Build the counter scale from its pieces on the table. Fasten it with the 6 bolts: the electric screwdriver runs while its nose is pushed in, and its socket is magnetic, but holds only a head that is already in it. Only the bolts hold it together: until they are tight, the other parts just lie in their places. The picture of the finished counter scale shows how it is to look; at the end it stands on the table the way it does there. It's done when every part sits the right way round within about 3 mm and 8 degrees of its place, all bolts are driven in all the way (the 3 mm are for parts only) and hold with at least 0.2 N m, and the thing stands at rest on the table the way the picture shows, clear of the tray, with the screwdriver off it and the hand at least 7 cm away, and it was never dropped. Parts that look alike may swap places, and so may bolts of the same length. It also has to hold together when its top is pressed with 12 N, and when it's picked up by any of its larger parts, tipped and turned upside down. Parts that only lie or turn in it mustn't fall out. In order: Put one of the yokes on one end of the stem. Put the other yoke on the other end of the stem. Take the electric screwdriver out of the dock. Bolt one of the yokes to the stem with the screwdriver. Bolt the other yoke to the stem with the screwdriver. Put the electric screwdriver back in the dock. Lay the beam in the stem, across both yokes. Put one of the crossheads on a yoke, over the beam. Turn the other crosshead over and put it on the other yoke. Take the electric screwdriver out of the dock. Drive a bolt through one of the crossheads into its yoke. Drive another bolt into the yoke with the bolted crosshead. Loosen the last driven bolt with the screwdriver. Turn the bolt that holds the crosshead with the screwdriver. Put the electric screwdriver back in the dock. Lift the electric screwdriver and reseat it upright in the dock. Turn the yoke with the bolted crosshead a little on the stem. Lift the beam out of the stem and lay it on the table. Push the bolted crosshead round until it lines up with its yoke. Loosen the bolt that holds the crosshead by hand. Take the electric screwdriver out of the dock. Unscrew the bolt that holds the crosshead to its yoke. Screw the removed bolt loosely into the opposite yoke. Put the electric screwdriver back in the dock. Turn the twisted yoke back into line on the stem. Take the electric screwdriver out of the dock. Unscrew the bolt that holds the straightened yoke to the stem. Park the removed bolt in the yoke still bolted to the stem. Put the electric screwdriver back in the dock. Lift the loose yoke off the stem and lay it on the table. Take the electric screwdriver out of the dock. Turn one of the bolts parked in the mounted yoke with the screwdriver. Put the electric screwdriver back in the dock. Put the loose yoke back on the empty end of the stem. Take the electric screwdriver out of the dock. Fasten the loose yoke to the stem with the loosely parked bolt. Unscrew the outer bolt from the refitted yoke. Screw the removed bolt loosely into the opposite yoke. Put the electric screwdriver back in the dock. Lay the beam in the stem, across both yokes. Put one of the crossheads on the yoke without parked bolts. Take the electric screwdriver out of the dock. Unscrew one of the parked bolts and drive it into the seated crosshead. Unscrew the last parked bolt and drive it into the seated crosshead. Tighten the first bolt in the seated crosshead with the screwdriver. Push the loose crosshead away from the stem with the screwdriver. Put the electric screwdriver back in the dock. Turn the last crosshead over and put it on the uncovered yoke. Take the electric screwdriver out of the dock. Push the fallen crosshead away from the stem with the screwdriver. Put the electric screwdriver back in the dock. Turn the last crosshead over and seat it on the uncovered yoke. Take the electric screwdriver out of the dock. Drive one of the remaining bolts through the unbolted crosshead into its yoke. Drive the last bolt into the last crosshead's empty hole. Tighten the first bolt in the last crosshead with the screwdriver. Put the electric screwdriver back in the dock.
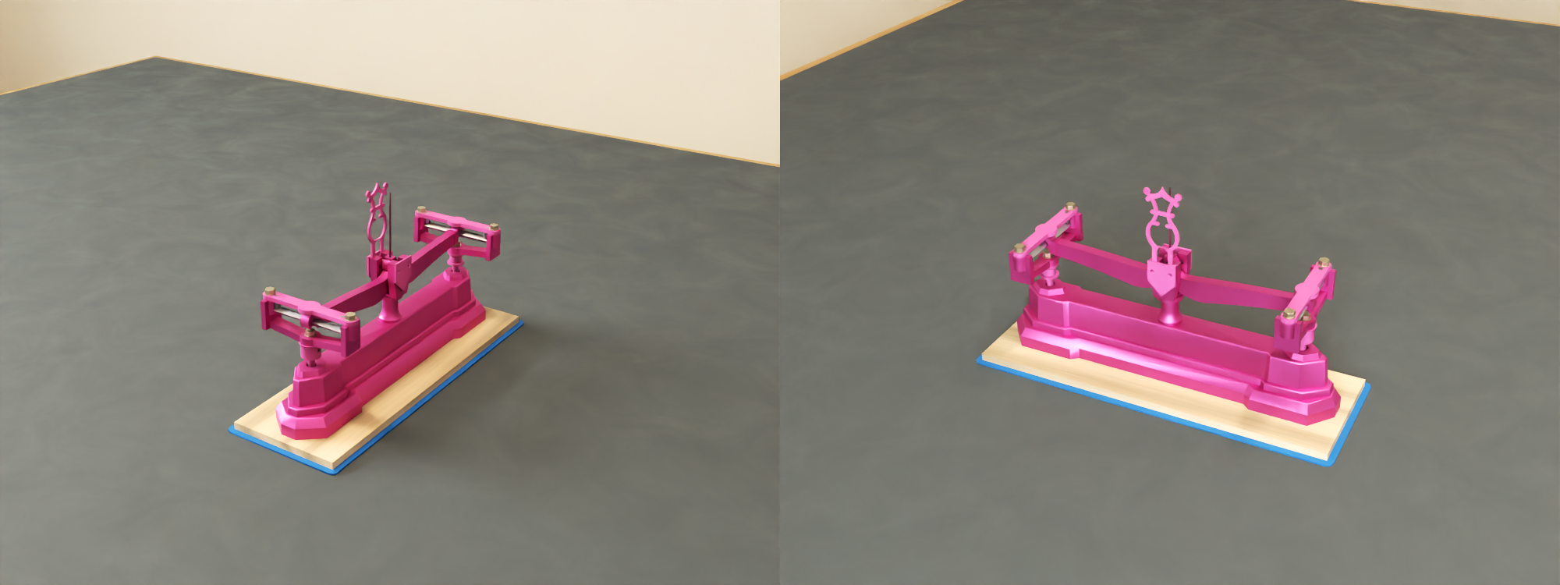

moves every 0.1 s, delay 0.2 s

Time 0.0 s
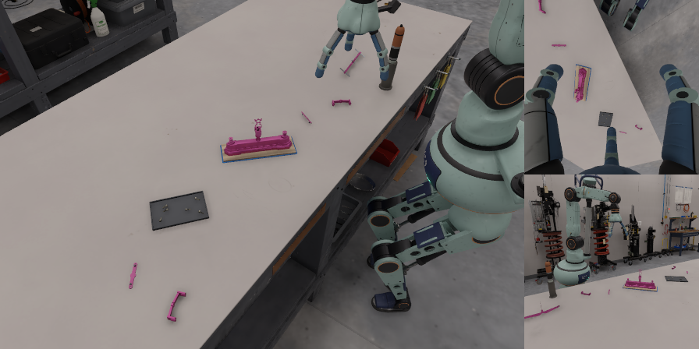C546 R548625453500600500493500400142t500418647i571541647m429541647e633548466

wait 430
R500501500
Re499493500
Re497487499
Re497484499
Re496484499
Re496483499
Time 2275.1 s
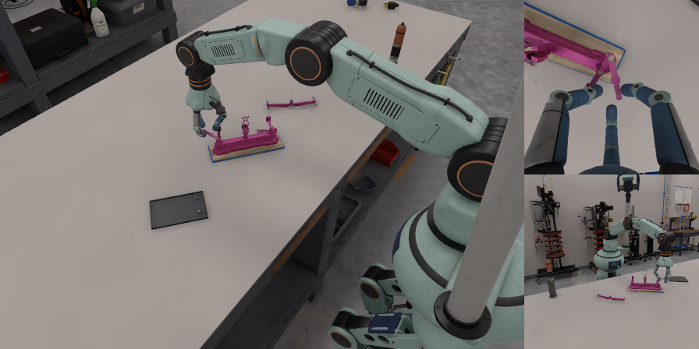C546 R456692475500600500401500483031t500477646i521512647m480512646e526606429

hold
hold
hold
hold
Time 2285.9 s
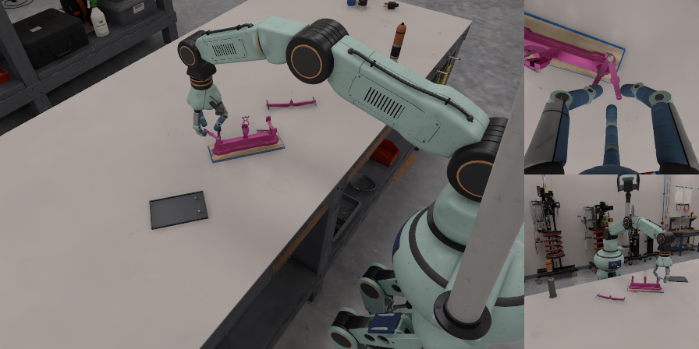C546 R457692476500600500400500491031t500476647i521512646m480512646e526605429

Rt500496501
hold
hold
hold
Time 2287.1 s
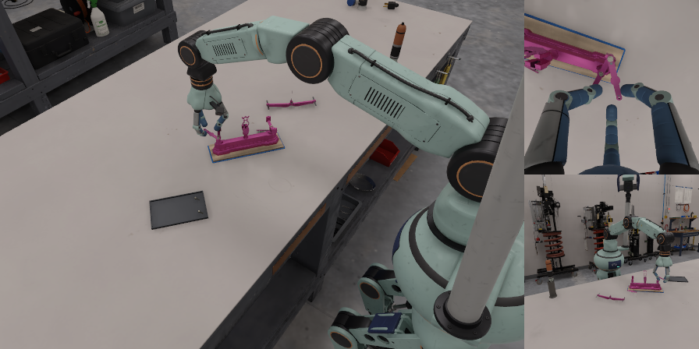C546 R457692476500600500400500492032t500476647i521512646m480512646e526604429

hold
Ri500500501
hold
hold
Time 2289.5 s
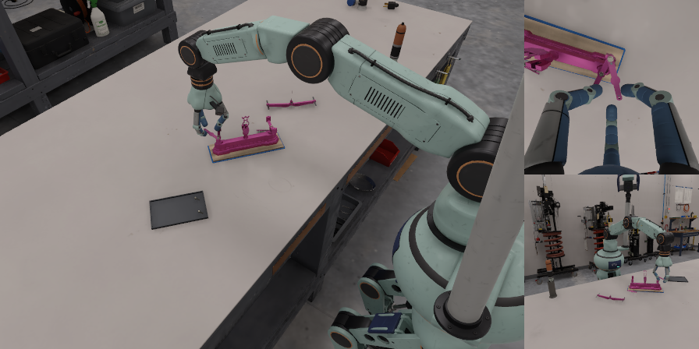C546 R457692476500600500400500493032t500476647i521512646m480512646e526604429

hold
R501501502500501500500
hold
hold
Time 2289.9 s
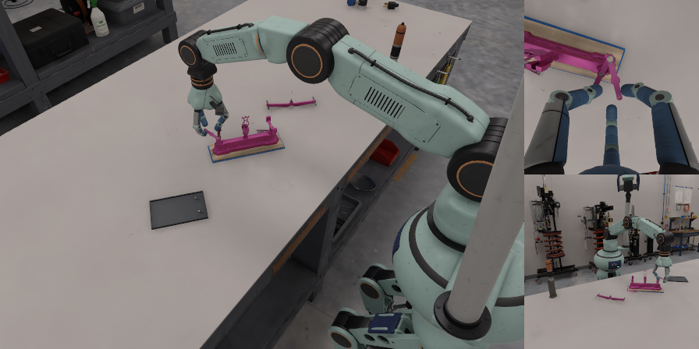C546 R457692476500600500400500495032t500476647i521512646m480512646e526605429

hold
hold
hold
hold
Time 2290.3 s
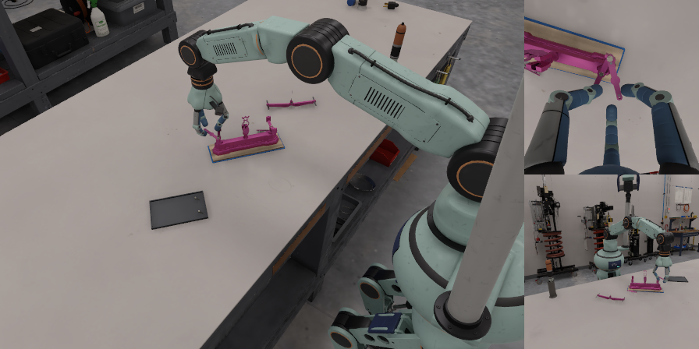C546 R457692476500600500400500495032t500476647i521512646m480512646e526605429

hold
hold
hold
Rt500496501
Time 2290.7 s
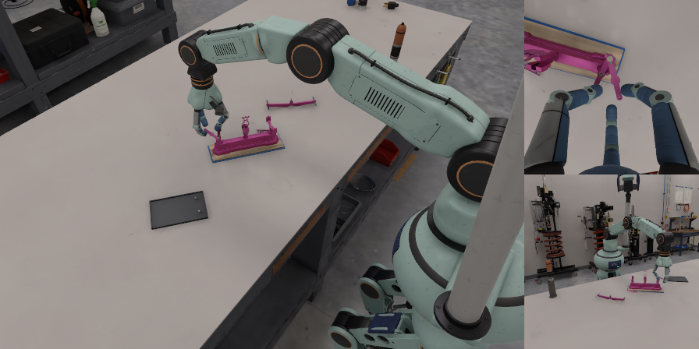C546 R457692476500600500400500495032t500476647i521512646m480512646e526605429

hold
hold
hold
hold
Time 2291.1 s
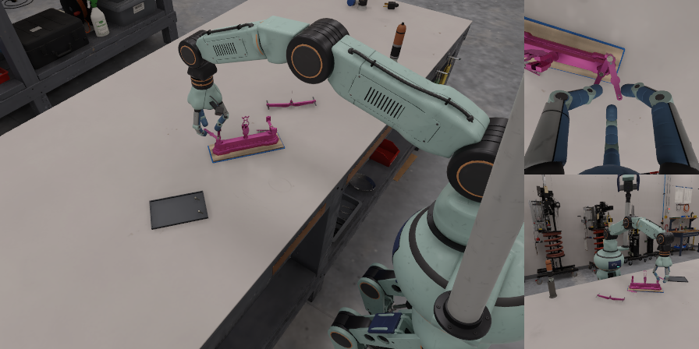C546 R457692476500600500400500495032t500476646i521512646m480512646e526605429

hold
hold
hold
hold
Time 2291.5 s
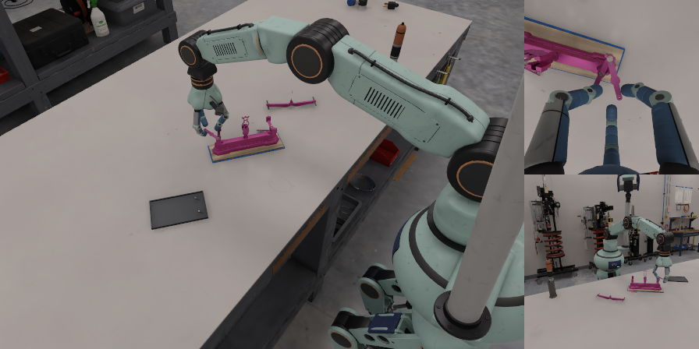C546 R457692476500600500400500495032t500476646i521512646m480512646e526605429

hold
hold
hold
hold
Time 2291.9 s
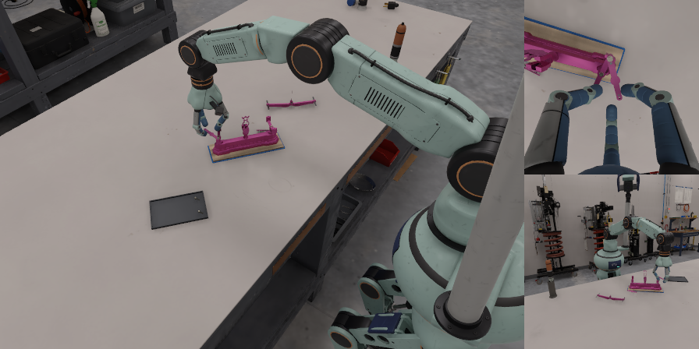C546 R457692476500600500400500495032t500476646i521512646m480512646e526605429

R501501502500501500500
hold
R502500502500501500500
R502500501500501500500
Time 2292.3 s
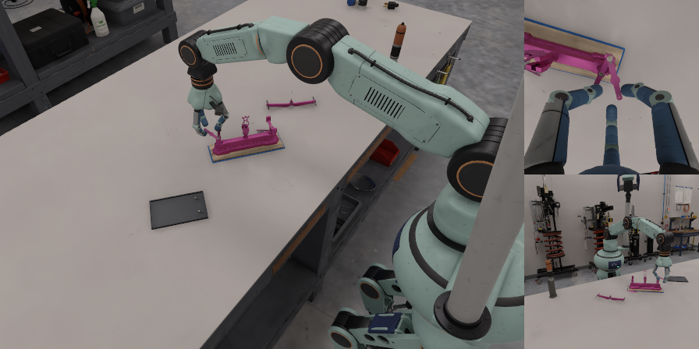C546 R457692476500600500400500496032t500476646i521512646m480512646e526605430

Rt500495502
hold
hold
Rt500499500
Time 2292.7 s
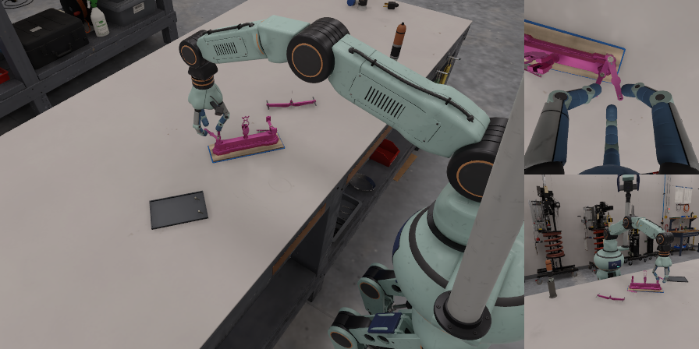C546 R458692476500600500400500497034t500474647i521513646m480512646e527604430

hold
R500500501t500501500
Rt500502500
hold
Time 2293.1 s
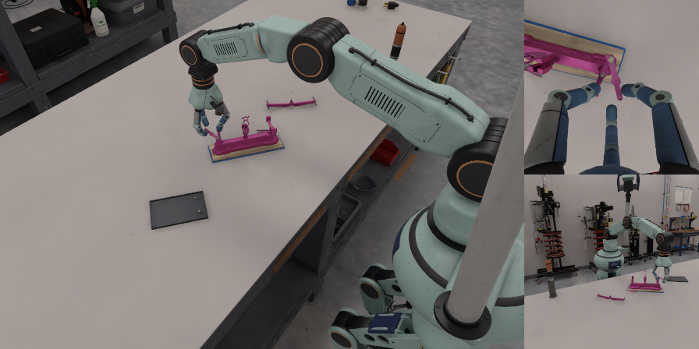C546 R458692476500600500400500497034t500473648i521513646m480512646e527604430

Rt500502499
Rt500502499
Rt500502499
R499500501t500503499
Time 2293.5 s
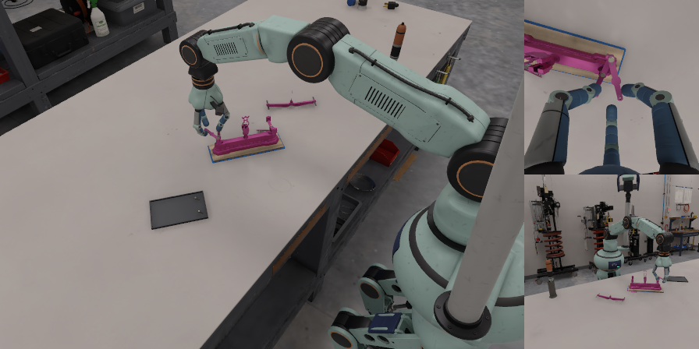C546 R458692476500600500400500497033t500474647i521513646m480512646e527604430

hold
hold
Rt500503499
hold
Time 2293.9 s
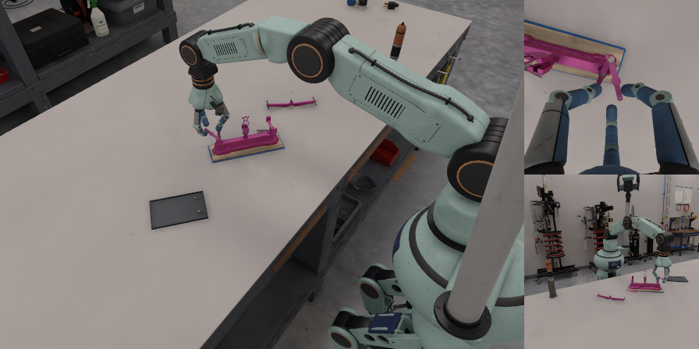C546 R458692476500600500400500497033t500475647i521512646m480512646e527605430

hold
hold
hold
hold
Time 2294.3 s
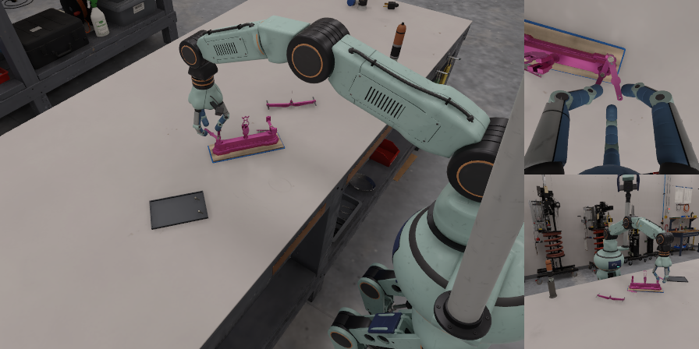C546 R458692476500600500400500497031t500477646i521512646m480512646e527605430

hold
Rt500499500
R500500501500501500500
R501500501
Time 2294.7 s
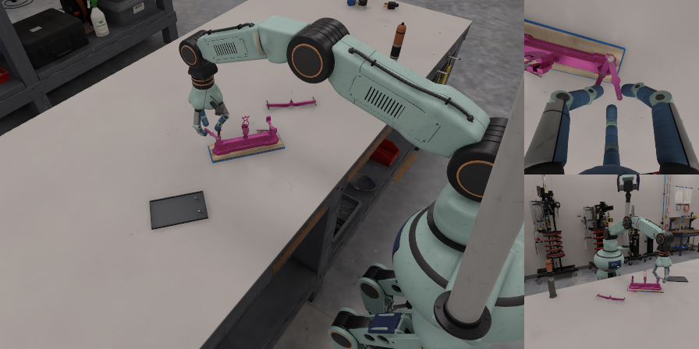C546 R458692476500600500400500497031t500478646i521512646m480512646e527605430

R501500501501501500500
Rt500498501
R500500501500501500500t500497501
hold
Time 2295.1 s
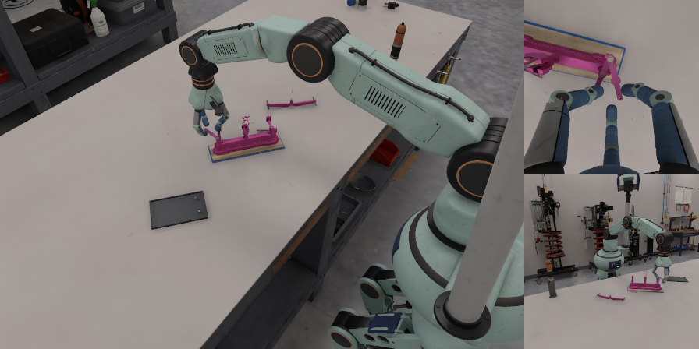C546 R458692477500600501400500499031t500478646i521512646m480512646e527604429

R501500501t500497501
hold
Rt500496501
hold
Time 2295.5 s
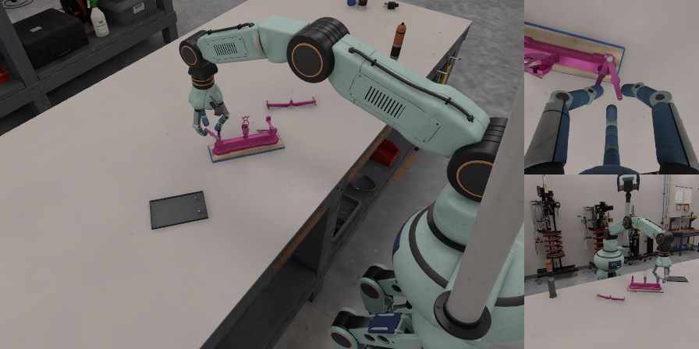C546 R458692477500600500400500500031t500478646i521512646m480512646e527604430

hold
hold
Rt500496501
hold
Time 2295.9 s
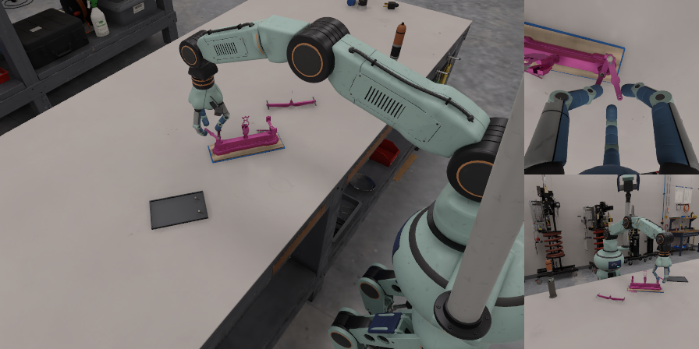C546 R458692477500600500400500500032t500477646i521512646m480512646e527604430

Rt500496501
Rt500497501
hold
hold
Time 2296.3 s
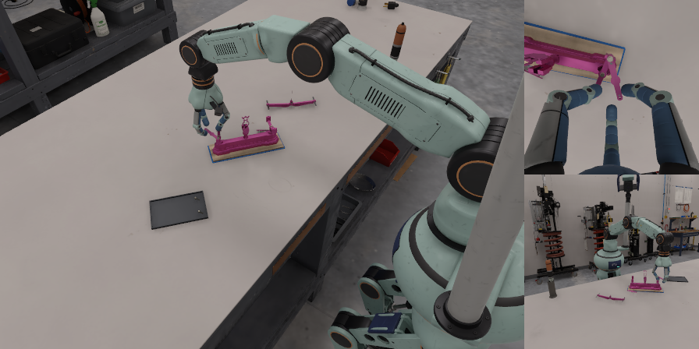C546 R458692477500600500400500500033t500475646i521512646m480512646e527604430

Rt500498501
hold
Rt500499501
hold
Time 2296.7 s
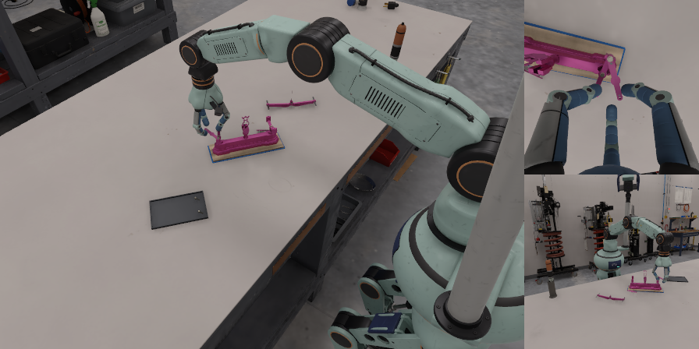C546 R458692477500600500400500500033t500475647i521512646m480512646e527604430

Rt500499501
hold
Rt500499501
hold
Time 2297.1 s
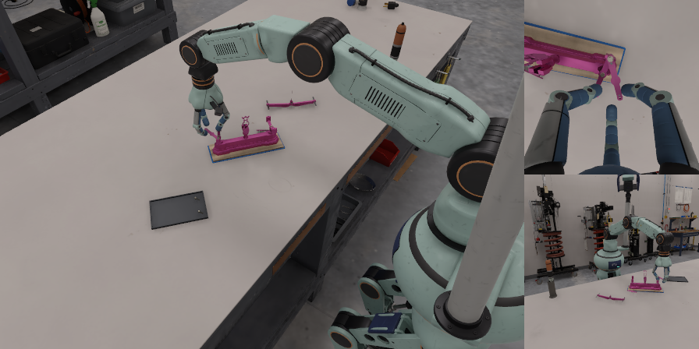C546 R458692477500600500400500500032t500476647i521512646m480512646e527604430

hold
R500500501500501500500
R501500501t500499500
R501500501500501500500
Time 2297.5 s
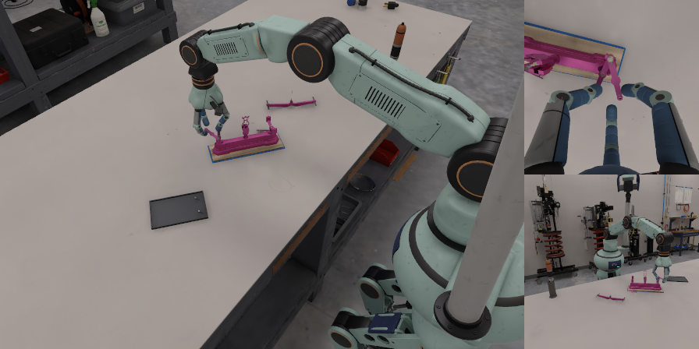C546 R458692477500600500400500501032t500476647i521512646m480512646e527604430

hold
Rt500499500
hold
hold
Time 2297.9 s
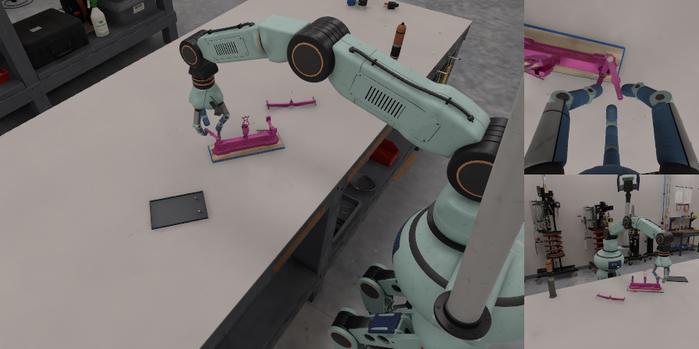C546 R458692477500600500400500502032t500476647i521512646m480512646e527604430

hold
hold
hold
R500500501
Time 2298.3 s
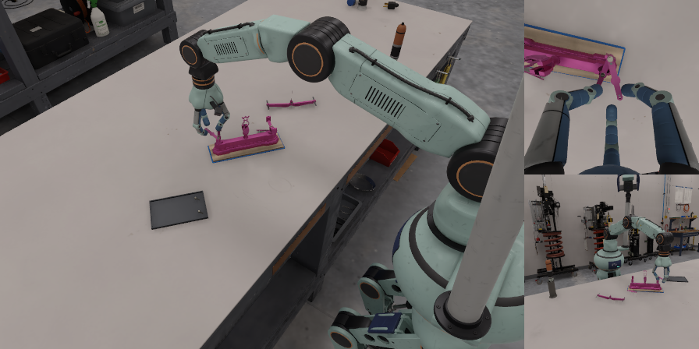C546 R458692477500600500400500502032t500476647i521512646m480512646e527604430

hold
hold
hold
Rt500498500
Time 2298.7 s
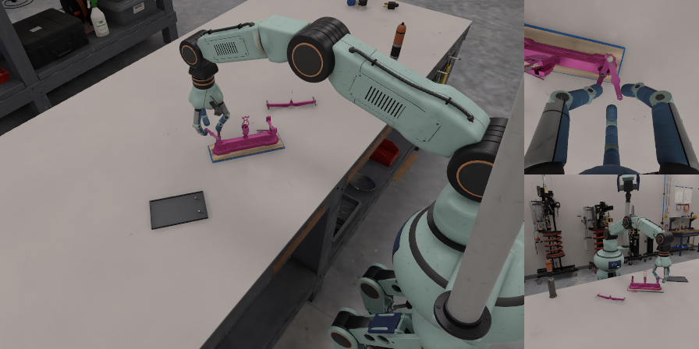C546 R458692477500600500400500502032t500476647i521512646m480512646e527604430

hold
hold
hold
hold
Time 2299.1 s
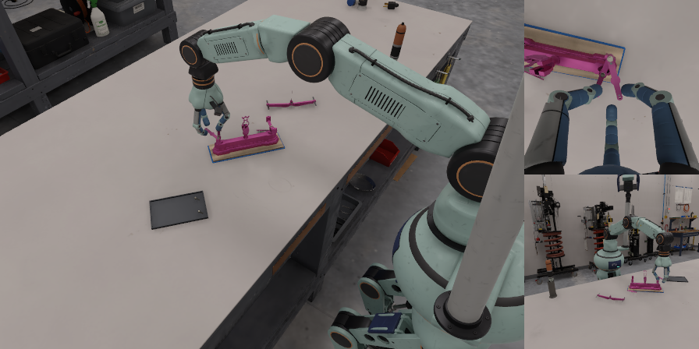C546 R458692477500600500400500502032t500476646i521512646m480512646e527604430

Rt500499500
hold
hold
hold
